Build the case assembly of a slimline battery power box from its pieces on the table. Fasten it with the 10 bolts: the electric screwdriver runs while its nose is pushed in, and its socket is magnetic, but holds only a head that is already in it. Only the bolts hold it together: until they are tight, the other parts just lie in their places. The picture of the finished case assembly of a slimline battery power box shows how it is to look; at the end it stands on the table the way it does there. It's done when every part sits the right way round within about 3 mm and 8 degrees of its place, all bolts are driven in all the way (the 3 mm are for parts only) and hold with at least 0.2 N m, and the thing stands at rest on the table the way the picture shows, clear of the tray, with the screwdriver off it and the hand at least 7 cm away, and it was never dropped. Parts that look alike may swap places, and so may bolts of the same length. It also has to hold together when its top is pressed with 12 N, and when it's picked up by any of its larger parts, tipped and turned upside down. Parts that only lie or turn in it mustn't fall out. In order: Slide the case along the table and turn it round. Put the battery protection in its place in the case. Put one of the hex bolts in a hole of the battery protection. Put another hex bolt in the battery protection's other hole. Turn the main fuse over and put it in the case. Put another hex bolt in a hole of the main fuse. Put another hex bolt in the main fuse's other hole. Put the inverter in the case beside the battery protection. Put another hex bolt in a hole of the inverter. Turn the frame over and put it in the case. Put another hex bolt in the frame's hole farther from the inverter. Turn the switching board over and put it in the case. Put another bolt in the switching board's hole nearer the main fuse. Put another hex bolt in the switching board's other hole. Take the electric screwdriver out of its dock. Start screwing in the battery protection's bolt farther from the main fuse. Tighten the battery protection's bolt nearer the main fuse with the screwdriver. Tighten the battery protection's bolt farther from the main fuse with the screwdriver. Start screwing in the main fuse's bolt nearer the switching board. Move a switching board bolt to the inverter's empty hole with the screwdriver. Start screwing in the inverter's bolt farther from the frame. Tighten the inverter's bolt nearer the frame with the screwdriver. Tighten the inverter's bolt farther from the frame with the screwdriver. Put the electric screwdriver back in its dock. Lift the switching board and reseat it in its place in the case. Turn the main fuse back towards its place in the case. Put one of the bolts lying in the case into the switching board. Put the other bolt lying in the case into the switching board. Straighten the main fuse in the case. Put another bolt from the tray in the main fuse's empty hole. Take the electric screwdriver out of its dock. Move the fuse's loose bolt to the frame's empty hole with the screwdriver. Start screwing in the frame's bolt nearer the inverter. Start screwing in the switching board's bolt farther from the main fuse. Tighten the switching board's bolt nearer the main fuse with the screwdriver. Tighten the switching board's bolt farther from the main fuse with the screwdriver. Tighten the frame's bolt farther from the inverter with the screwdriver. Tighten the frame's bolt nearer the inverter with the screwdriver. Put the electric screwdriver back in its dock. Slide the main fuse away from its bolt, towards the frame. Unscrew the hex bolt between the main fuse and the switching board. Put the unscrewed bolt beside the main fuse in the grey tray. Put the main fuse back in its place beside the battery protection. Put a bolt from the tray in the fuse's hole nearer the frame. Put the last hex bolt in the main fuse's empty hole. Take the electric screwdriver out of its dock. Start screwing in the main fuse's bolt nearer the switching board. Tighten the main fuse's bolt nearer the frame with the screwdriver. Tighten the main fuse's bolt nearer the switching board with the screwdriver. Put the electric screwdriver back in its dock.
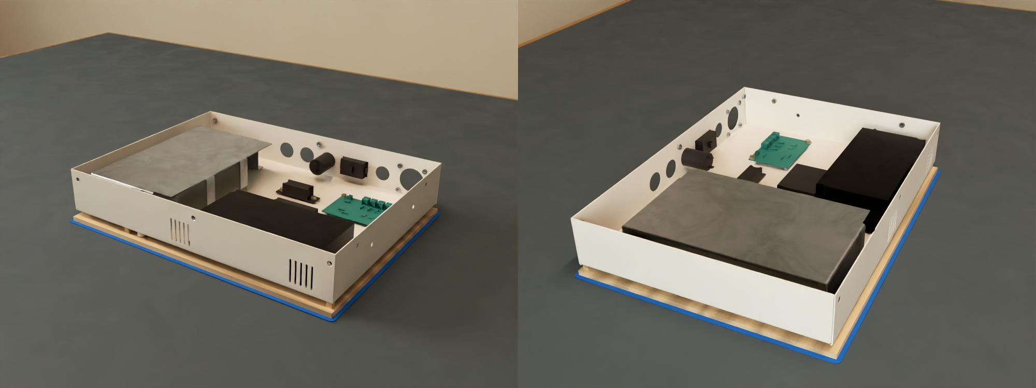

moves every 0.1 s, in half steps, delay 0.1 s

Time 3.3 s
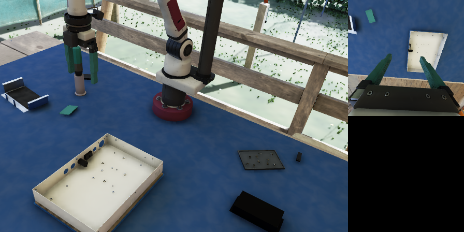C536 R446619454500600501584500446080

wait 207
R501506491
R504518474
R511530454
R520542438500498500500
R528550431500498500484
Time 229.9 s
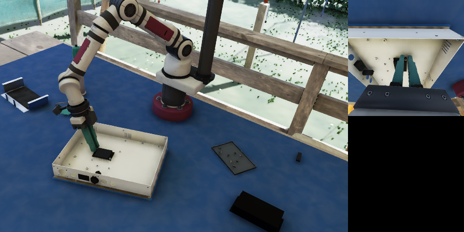C536 R451690456527596493528499596010

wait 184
R498494499
R493474500
R490450500
R496428495503500500500
R511420485507502500503
R533434465514508501500
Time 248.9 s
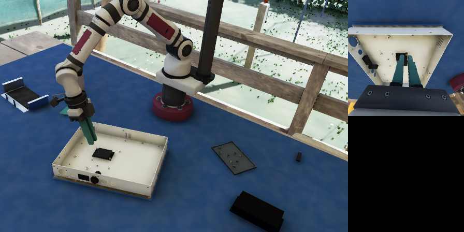C536 R450680456527596494528498596010

R553458447520514502519
R566484439524516505500
R575502438524516508509
R581510440523518512500
R586508444521518515500
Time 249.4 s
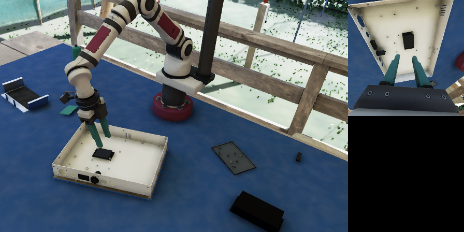C536 R464670442522597509540483590036

R586508446517518517500
R584508450514518518500
R585506455512518521500
R587506459509518521500
R589506463505518524500
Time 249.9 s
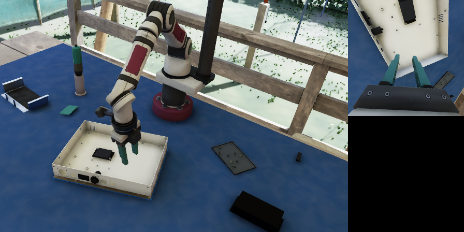C536 R487672428506597522558478579036

R592506468502520524500
R594504472500520524500
R594504477497518525500
R594502479492518524500
R595502482491518523500
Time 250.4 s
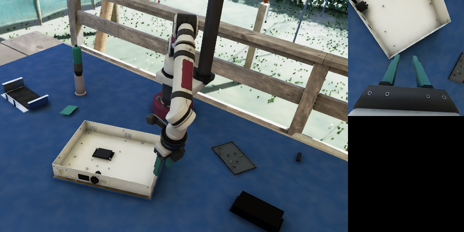C536 R511673420487596525574493566036

R597504486488518523500
R599504490486518522500
R600502496483518520500
R597502499480516518500
R596502503477516518500
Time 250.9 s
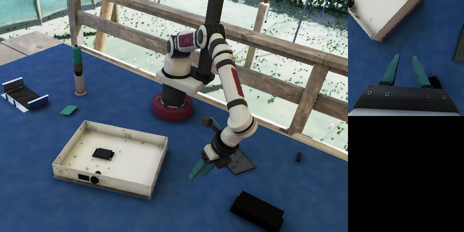C536 R538673416469594517583518552036

R596500508477516515500
R597500513475516514500
R599498517473516510500
R598498522471516509500
R597498526471516506500
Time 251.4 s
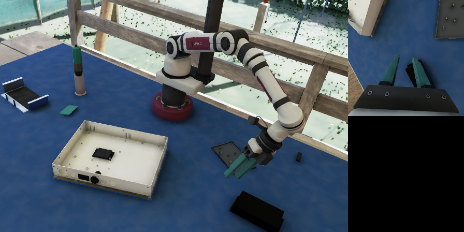C536 R564673419456590501585541532036

R595498529470514503500
R593496535469514502500
R591494541468514499500
R590494546468514496500
R585494550469512495500
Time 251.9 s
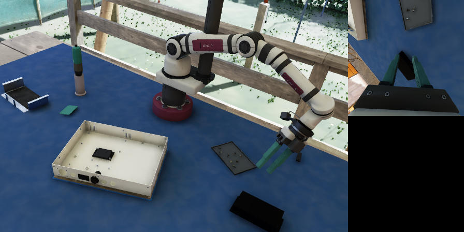C536 R590672428451585481586550506036

R583496553469512492500
R584498554468512489500
R582500557468512489500
R575498560469512488500
R572496565470510483500
